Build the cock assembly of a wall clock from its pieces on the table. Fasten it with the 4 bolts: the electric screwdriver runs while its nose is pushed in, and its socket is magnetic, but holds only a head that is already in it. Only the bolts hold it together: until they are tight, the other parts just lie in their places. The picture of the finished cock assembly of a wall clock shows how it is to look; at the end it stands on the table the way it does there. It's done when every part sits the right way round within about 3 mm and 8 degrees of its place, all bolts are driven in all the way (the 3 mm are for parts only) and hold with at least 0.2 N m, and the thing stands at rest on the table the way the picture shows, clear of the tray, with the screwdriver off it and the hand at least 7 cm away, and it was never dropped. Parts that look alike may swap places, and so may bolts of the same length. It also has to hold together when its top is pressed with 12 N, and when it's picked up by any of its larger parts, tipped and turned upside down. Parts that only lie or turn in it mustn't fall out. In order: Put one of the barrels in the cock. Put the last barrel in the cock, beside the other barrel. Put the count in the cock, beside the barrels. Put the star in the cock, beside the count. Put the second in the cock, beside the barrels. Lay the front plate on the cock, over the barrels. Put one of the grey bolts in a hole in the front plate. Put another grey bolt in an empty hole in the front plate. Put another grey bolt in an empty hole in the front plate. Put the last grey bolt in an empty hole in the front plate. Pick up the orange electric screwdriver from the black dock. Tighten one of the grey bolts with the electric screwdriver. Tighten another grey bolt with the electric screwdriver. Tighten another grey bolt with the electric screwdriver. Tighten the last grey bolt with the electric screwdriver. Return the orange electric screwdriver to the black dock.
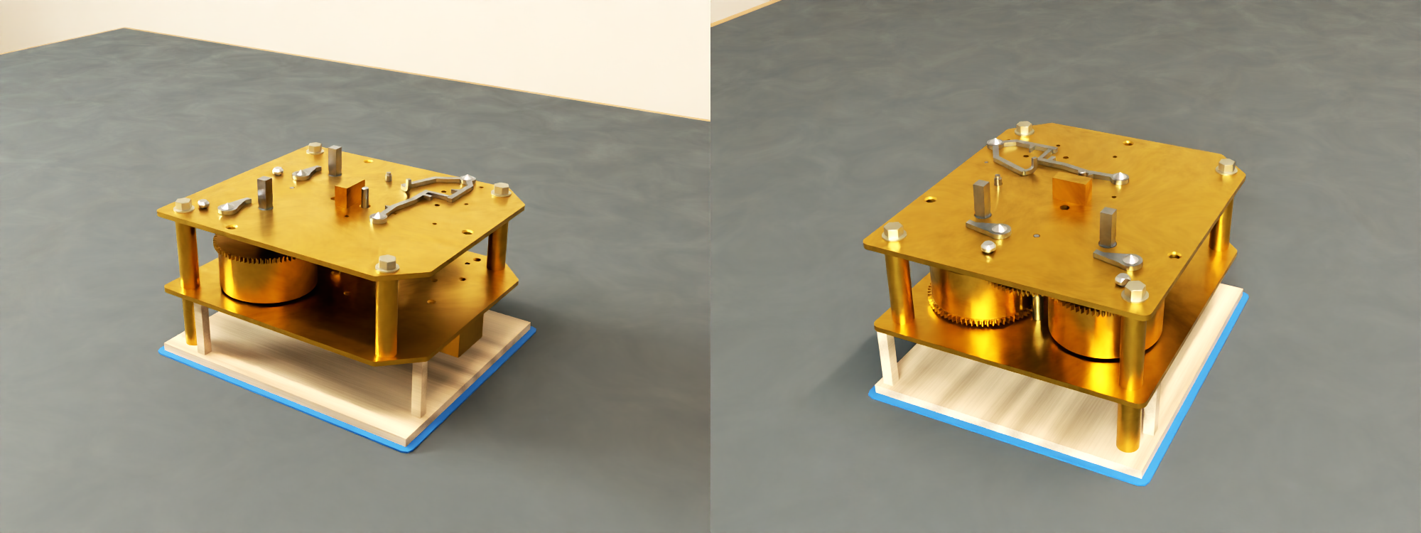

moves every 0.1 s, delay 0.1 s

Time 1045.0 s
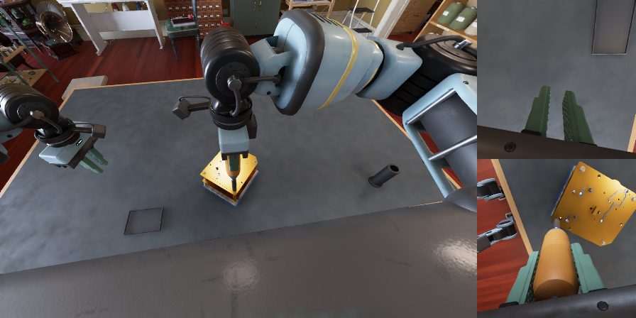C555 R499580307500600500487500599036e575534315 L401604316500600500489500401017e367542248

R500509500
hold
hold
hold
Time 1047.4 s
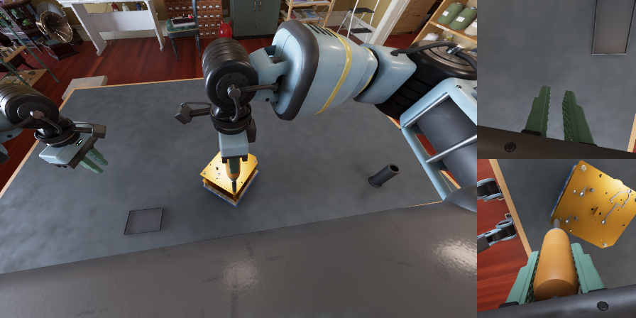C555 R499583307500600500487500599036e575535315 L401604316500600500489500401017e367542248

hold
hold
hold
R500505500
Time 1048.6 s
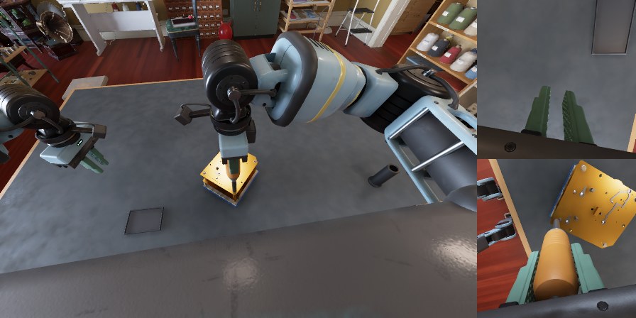C555 R498587301501600500487500599036e572548309 L400607311500600500488500401017e365545242

hold
hold
hold
hold
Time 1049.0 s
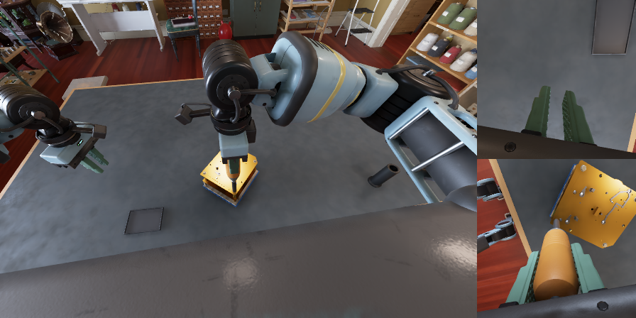C555 R498587301500600500487500599036e573548309 L400608311500600500488500401017e365545242

hold
hold
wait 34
R500503501e502497500
R500501501e503491500
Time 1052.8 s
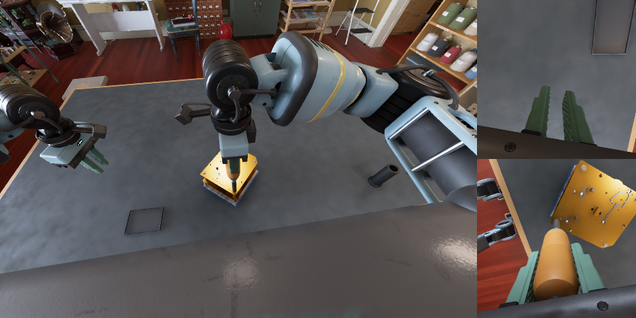C555 R498587301500600500488500599036e573548309 L400607311500600500488500401017e365545242

R500498501e502488500
R500494500
R500490500
R501484500e501485500
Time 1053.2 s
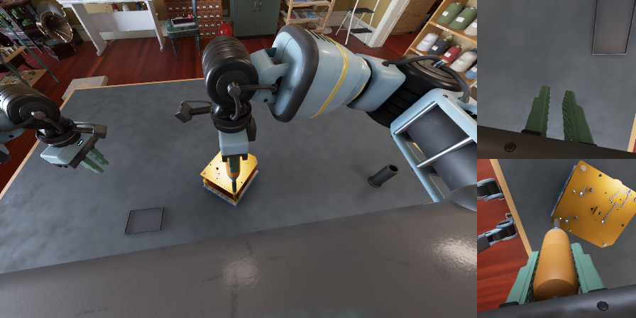C555 R498586301500600499488501599036e573544309 L400608311500600500488500401017e365545242

R503480501e503476499
R509481501e510477498
R518483503
R530488504
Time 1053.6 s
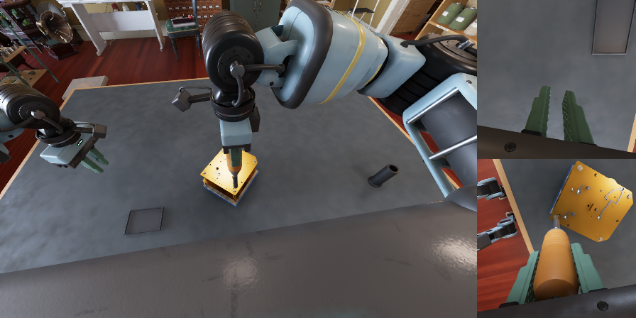C555 R499579301500600500488500599036e575536308 L400608311500600500488500401017e365545242

R539492505
R545498506
R549500506
R550501506e549503480
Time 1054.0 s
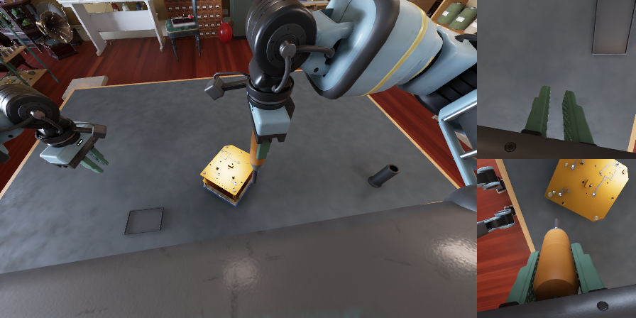C555 R516572310500600500487500599036e592532312 L401604317500600500489500401017e367542248

R549500507
R548499508
R549498508
R550499507
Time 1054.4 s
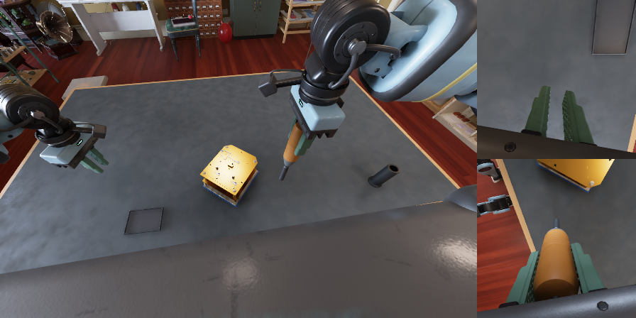C555 R538573313500600500487500599036e612534302 L401604317500600500489500401017e367542248

R550500507
R549500507e534501465
R549500507
R549501507
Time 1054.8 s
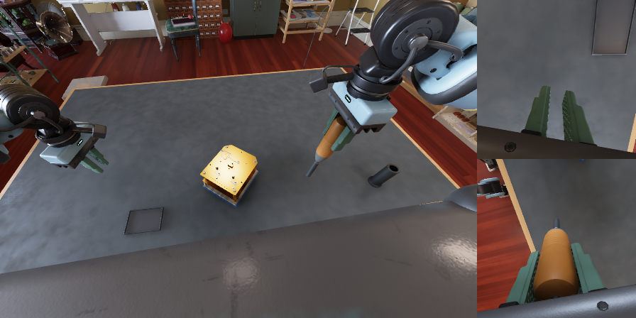C555 R558576310500600500487500599036e627539281 L400607311500600500488500401017e365545242

R551502506
R551499507
R551499507
R550500507
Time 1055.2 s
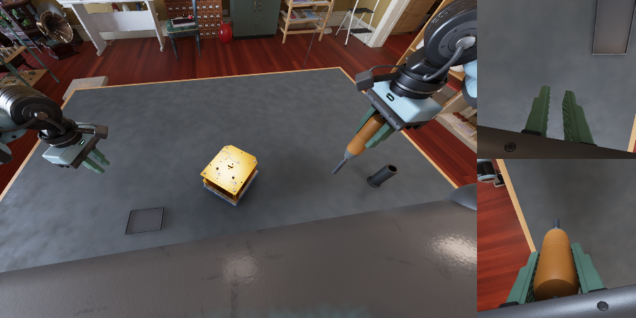C555 R584576318500600500488500599036e642539271 L404607316500600500488500401017e369544248

R550500506
R550499507500500500500
R550499507
R549499507
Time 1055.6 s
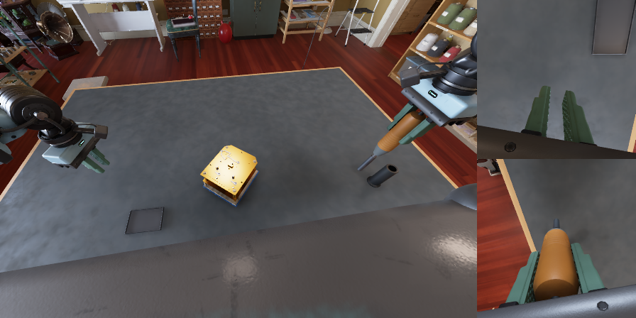C555 R605577322500600500487500599036e647539259 L404607316500600500488500401017e369544248

R549499508
R546499507500501500500
R541499506
R533499504
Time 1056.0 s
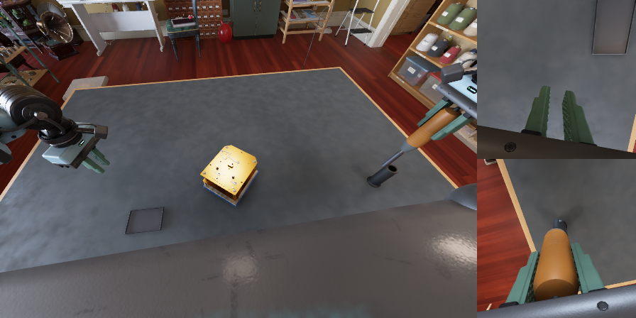C555 R626577325499600499488500599036e649539253 L404607316500600500488500401017e369544248

R522498502
R511498501
hold
R500499500
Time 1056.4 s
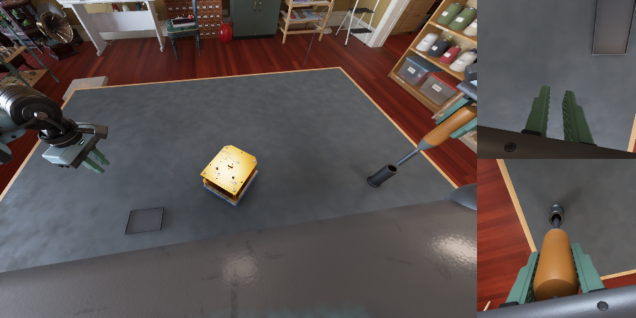C555 R637577326499600500488500599036e649538252 L404607316500600500488500401017e369544248

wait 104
R500499500
R500500500
R499503500
R499506500
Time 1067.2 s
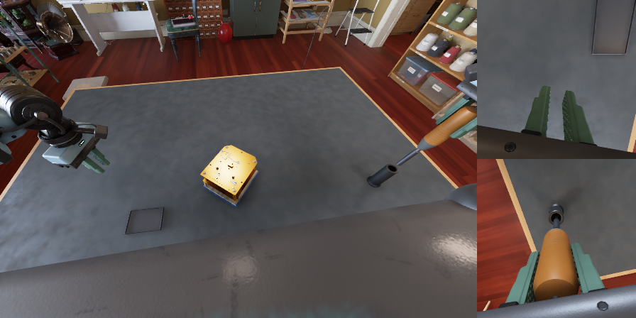C555 R637577326499600500488500599036e650539252 L404607316500600500488500401017e369544248

R500509500
R500511500
R499511500
R499511500
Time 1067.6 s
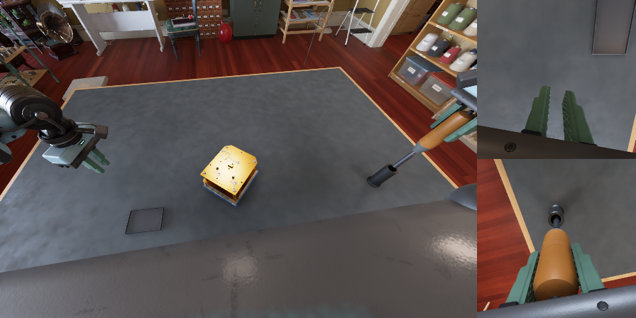C555 R637581326499600500488500599036e650539251 L404607316500600500488500401017e369544248

R499511499
R500512499
R500513499
R500514500
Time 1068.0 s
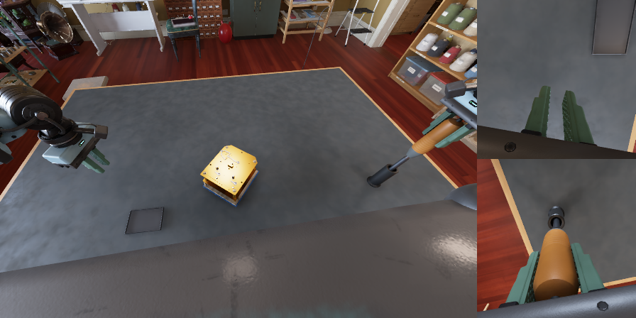C555 R637587326499600500488500599036e650539250 L404607316500600500488500401017e369544248

R500517500
R500520500
R500521501
R500521500
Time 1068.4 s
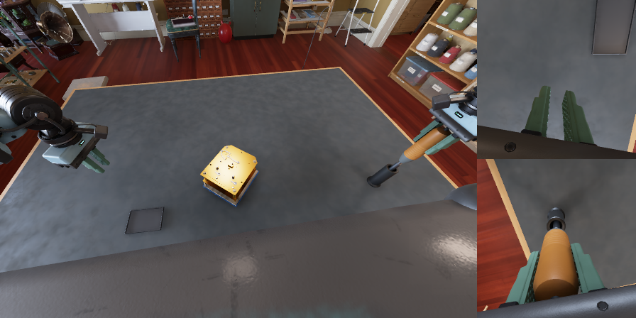C555 R637595326499600500488500599036e650540250 L404607316500600500488500401017e369544248

R500519500
R500514500
R500510499
R500507499
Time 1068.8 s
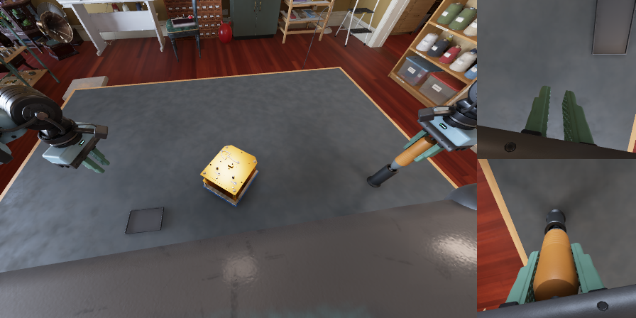C555 R637603326499600500488500599036e650541251 L404607316500600500488500401017e369544248

R499505500
R499503500
R500501500
R501500500
